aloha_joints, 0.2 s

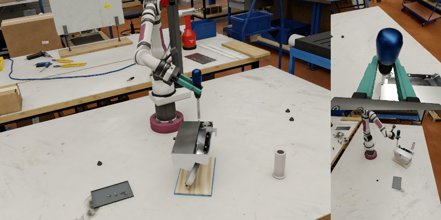R joints 32 0 126 39 84 35, 347 23 320, 47 70 -54, 83 -56 0, 30. Camera 1382 -471 818, -85 29 -45, 37 92 -10
[0.567, 0.004, 2.191, 0.686, 1.463, 0.615, 0.37]

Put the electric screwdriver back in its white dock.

[0.558, 0.000, 2.163, 0.677, 1.474, 0.643, 0.00]
